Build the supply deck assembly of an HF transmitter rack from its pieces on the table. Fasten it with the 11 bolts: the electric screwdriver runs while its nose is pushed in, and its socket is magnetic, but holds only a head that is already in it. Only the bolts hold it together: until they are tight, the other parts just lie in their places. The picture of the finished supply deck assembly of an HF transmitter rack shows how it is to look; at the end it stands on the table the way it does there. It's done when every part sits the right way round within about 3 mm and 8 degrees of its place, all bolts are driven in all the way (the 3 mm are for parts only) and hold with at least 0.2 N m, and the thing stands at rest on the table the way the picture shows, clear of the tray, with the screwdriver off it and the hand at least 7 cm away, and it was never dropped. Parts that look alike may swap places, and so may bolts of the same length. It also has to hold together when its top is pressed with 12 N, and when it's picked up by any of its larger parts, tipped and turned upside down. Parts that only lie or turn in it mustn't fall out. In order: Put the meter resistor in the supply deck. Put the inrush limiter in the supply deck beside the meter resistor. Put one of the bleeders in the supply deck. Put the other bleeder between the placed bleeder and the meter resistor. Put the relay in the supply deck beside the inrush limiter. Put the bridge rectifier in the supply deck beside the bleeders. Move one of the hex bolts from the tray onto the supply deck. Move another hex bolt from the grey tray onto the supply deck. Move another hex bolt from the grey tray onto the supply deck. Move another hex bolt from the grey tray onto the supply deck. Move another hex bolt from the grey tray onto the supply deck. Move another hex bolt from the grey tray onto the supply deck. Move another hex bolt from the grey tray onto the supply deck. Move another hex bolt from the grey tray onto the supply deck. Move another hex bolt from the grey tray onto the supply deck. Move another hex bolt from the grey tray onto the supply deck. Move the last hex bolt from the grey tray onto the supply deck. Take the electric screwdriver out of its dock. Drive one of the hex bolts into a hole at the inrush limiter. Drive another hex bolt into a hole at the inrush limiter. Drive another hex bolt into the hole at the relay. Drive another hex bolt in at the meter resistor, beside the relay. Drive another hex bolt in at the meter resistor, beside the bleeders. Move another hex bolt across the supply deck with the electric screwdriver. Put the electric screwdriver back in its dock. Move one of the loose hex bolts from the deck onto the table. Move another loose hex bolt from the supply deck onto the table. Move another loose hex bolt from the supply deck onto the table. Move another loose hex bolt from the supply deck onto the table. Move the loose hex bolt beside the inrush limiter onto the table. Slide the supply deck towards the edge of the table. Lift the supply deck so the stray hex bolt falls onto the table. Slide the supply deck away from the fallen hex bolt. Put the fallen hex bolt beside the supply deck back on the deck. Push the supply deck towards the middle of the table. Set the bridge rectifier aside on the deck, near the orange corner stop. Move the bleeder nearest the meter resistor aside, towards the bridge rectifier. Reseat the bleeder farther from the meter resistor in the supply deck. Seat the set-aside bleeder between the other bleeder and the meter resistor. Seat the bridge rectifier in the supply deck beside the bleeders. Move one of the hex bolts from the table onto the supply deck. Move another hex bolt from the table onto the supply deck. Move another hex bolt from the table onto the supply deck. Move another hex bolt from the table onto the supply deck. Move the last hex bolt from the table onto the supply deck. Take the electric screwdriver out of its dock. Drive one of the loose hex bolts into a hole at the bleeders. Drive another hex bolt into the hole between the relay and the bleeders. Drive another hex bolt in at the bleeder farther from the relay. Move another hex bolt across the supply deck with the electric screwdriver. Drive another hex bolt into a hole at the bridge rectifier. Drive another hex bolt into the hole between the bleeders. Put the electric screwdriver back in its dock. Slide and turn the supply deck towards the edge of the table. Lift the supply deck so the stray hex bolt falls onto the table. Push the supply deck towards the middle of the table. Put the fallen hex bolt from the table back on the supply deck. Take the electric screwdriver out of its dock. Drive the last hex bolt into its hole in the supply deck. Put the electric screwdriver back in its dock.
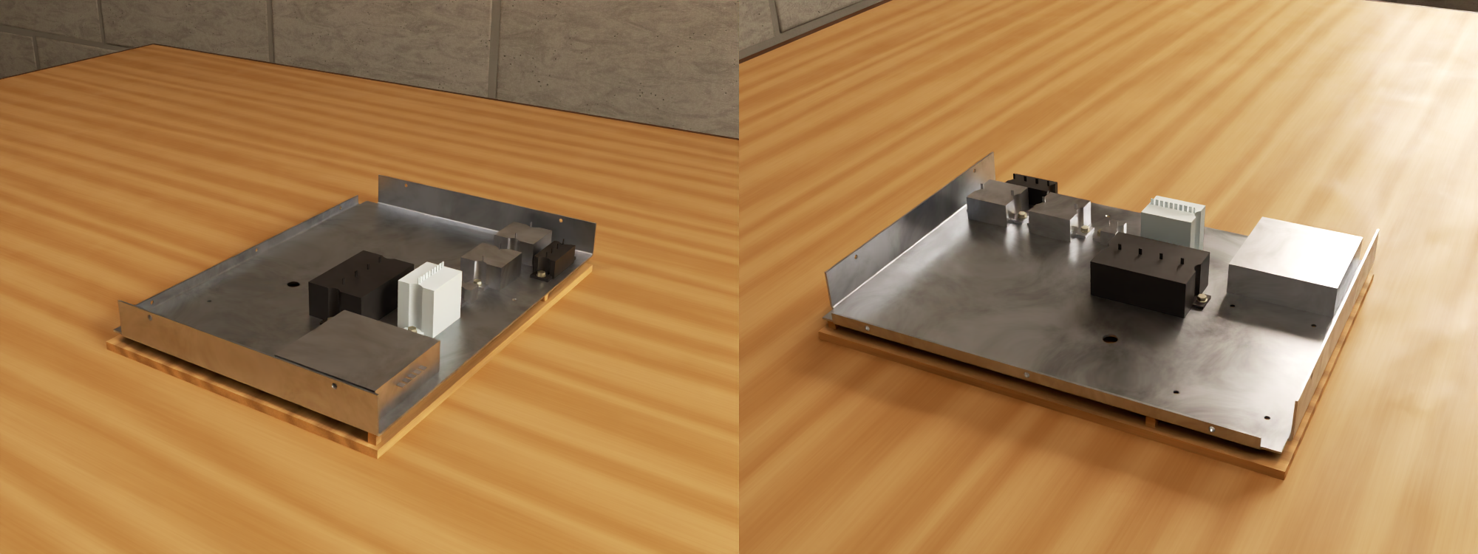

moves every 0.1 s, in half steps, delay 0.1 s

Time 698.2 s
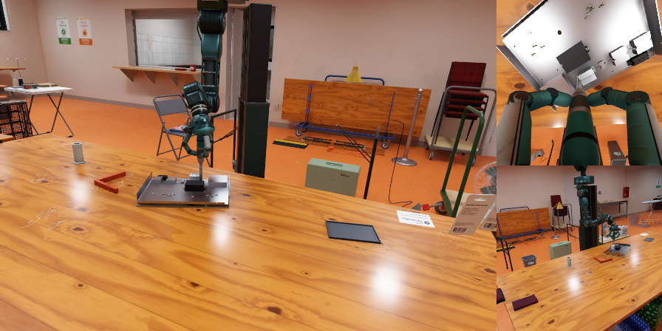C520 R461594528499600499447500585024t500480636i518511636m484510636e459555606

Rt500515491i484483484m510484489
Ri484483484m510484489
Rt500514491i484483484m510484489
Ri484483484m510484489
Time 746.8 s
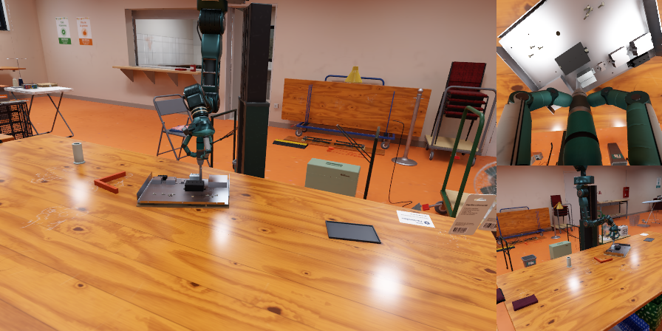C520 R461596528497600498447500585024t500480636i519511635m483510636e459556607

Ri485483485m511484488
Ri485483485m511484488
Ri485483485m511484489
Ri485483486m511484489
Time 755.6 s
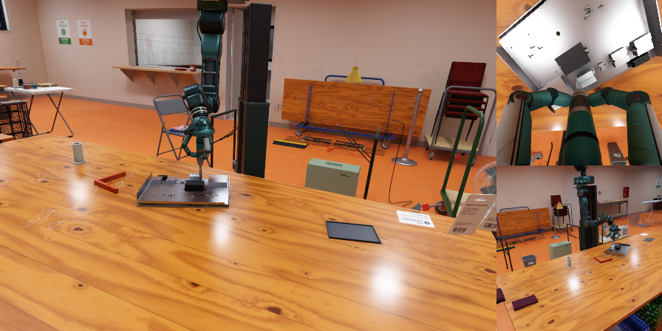C520 R461596527497600499447500585024t500480636i519511636m483510636e459556606

Ri486483486m511484488
Ri486483486m512484488
Ri486483486m512484488
Ri486483486m512484488
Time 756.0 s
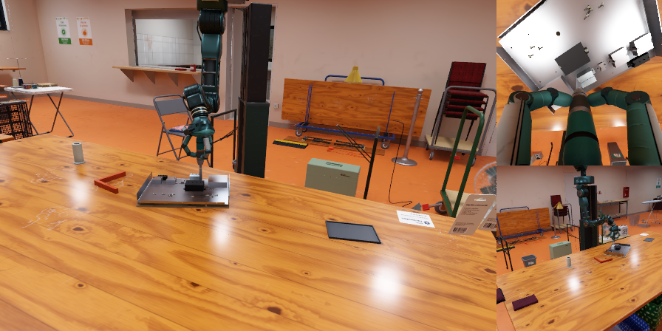C520 R461596527497600499447500585024t500480636i519511636m483510636e459556606

Ri486483486m512484488
Ri486483486m512484488
Ri486483486m512484488
Ri486483486m512484488
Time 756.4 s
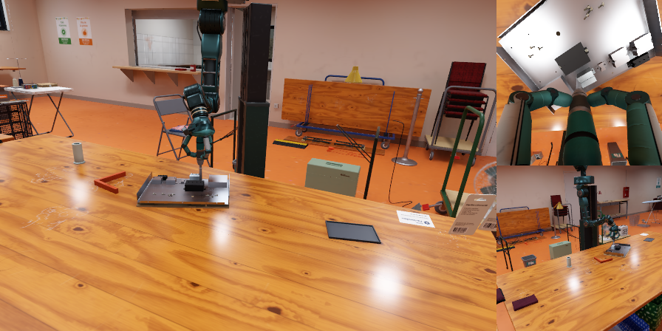C520 R461596527497600499447500585024t500480636i519511636m483510636e459556606

Ri486483486m512484488
Ri486483486m512484488
Ri486483486m512484488
Ri486483486m512484488
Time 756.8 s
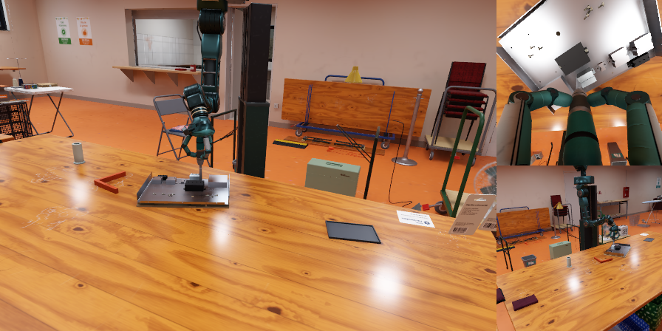C520 R461596527497600499447500585024t500480636i519511636m483510636e459556606

Ri486483486m512484488
Ri486483486m512484488
Ri486483486m512484488
Ri486483486m512484488
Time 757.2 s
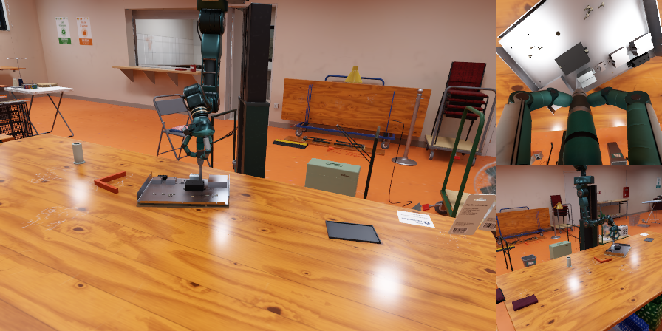C520 R461596527497600499447500585024t500480636i519511636m483510636e459556606

Ri486483486m512484488
Ri486483486m512484488
R500502500i486483486m512484488
R500506500500500497500i486483486m512484488
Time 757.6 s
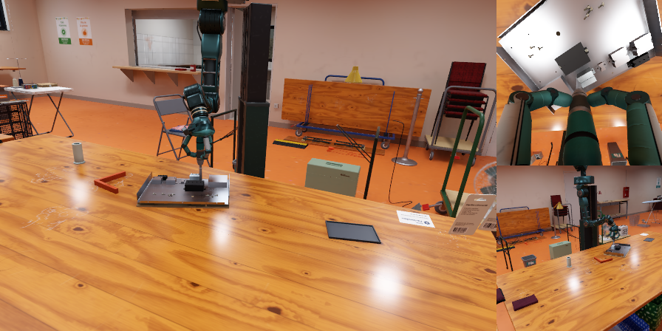C520 R461596527497600499447500585024t500480636i519511636m483510636e459556606

R500508503i486483486m512484488
R500510503i486483486m512484488
R501510502i486483486m512484488
R501510502500500497500t500514490i486483487m512484489
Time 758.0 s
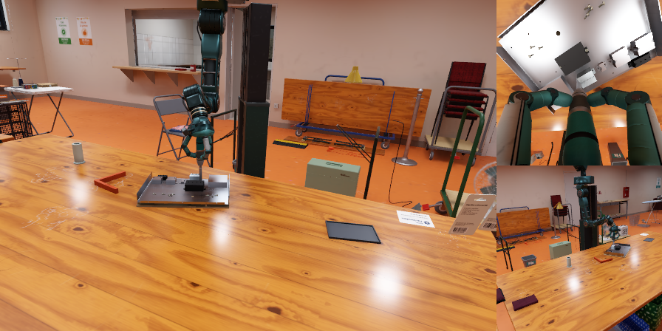C520 R461597527498600499447500585024t500480636i519511635m483510636e459556607

R501510502i486483487m512484489
Rt500515489i486483487m512484488
R500510500503500497500i486483487m512484488
R502510499502500496500i486483487m512484488
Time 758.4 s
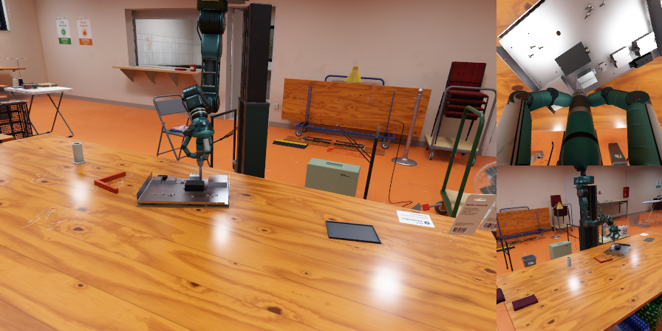C520 R461597527499600498447501585024t500480636i519511635m483510636e459556607

Rt500515490i486483487m512484489
R501510502t500515489i486483487m512484488
Ri486483487m512484488
Ri486483487m512484488
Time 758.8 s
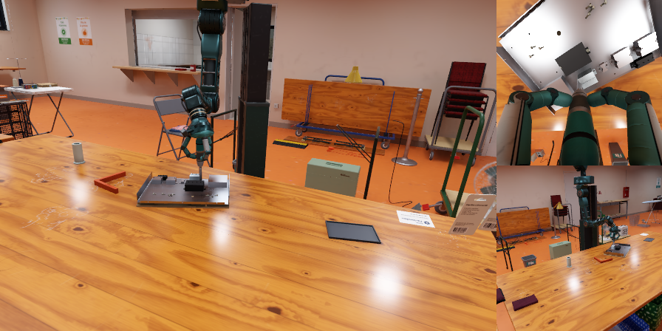C520 R461598527500600499447501585024t500480636i519511635m483510636e459556606

Ri486483487m512484488
Rt500514490i486483487m512484488
Ri486483487m512484488
Ri486483487m512484488
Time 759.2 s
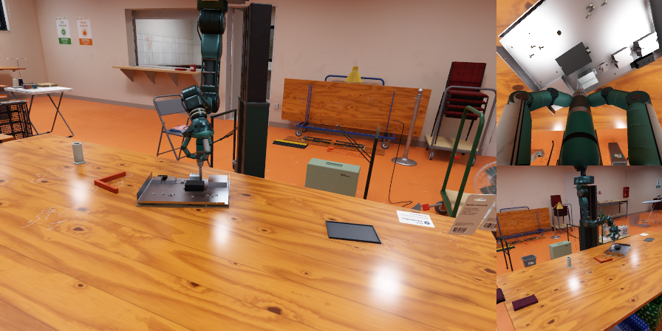C520 R461598527500600499447501585024t500480636i519511635m483510636e459556606

Rt500515489i486483487m512484488
Ri486483487m512484488
R501506502i486483487m512484488
R503502503t500514490i486483487m512484488
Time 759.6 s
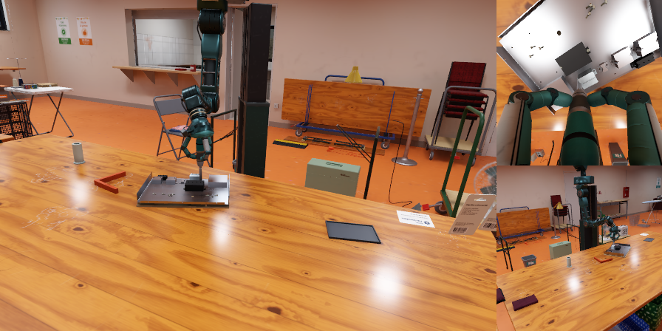C520 R461598527500600499447501585024t500480636i519511635m483510636e459556606

R503498503i486483487m512484488
R501498502t500515489i486483487m512484488
R503498500i486483487m512484488
Ri486483487m512484488
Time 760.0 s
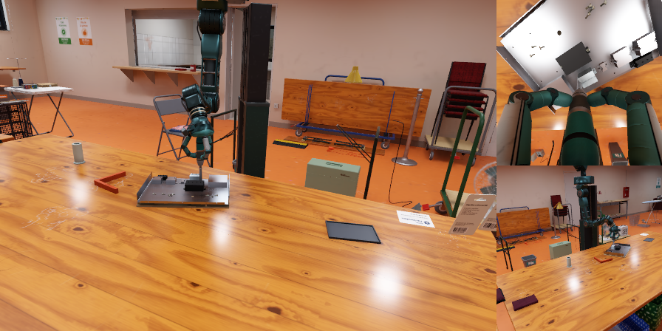C520 R461597527500600499447501585024t500480636i519511635m483510636e459556606

Ri486483487m512484488
Ri486483487m512484488
Ri486483487m512484488
Ri486483487m512484488
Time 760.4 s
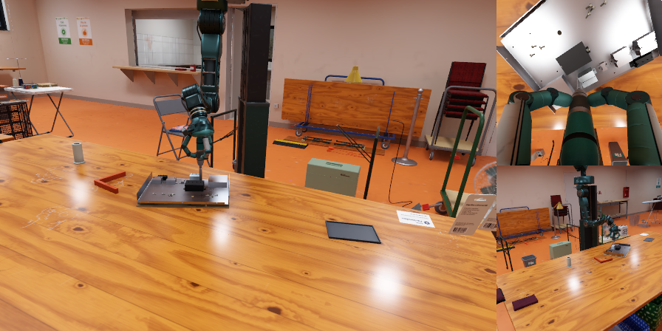C520 R461597527500600499447501585024t500480636i519511635m483510636e459556606

Ri486483487m512484488
Ri486483487m512484488
Ri486483488m512484488
Ri486483488m512484488
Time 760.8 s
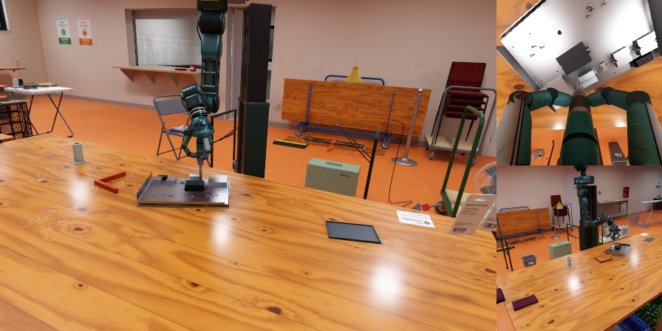C520 R461597527500600499447501585024t500480636i519511635m483510636e459556606

Ri486483488m512484488
Ri486483488m512484488
Ri486483488m512484488
Ri486483488m512484488
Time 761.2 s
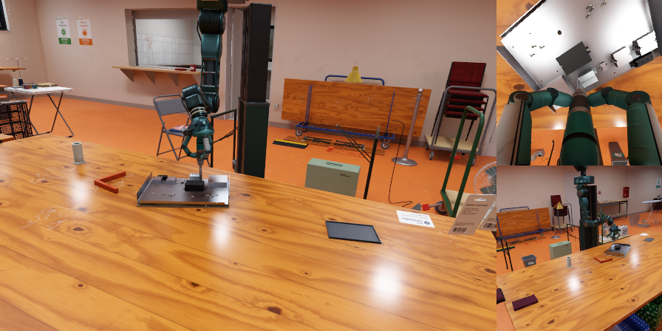C520 R461597527500600499447501585024t500480636i519511635m483510636e459556606

Ri486483488m512484488
Ri486483488m512484488
Ri486483488m512484488
Ri486483488m512484488
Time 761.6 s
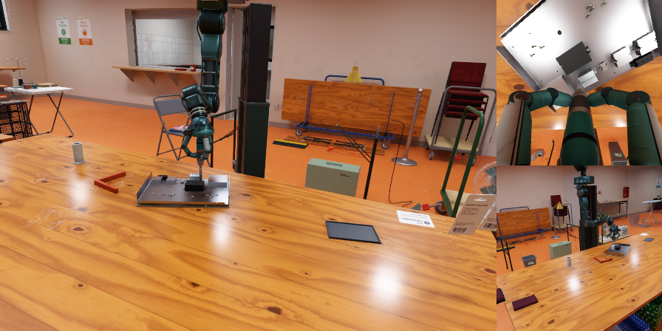C520 R461597527500600499447501585024t500480636i519511635m483510636e459556606

Ri486483488m512484488
Ri486483488m512484488
Ri486483488m512484488
Ri486483488m512484488
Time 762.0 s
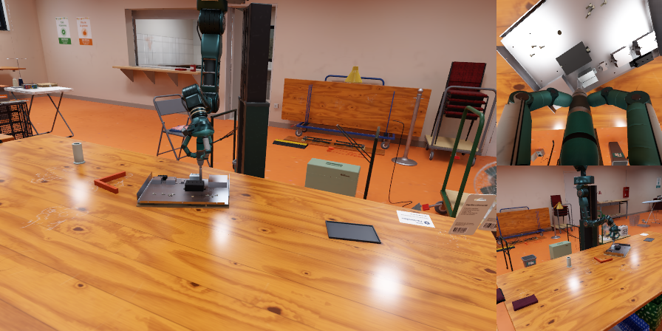C520 R461597527500600499447501585024t500480636i519511635m483510636e459556606

Ri486483488m512484488
Ri486483488m512484488
Ri486483488m512484488
Ri486483488m512484488
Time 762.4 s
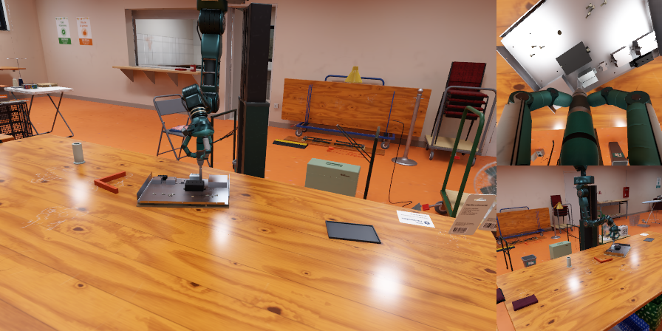C520 R461597527500600499447501585024t500480636i519511635m483510636e459556606

Ri486483488m512484488
Ri486483488m512484488
Ri486483488m512484488
Ri486483488m512484488
